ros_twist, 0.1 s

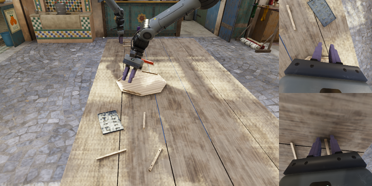R -279 -543 14, 0 0 -100, -51 -86 0, 32. L 470 198 134, 50 -5 -87, 19 -97 16, 26. Base. Camera 1108 771 595, -67 -51 -54, -61 79 1

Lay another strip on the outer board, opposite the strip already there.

right_twist: {linear: {x: 0.000, y: 0.000, z: 0.000}, angular: {x: 0.00, y: 0.00, z: 0.00}}
right_gripper: {position: 0.000}
left_twist: {linear: {x: 0.000, y: 0.000, z: 0.000}, angular: {x: 0.00, y: 0.00, z: 0.00}}
left_gripper: {position: 0.026}
cmd_vel: {linear: {x: 0.000, y: 0.000}, angular: {z: 0.00}}
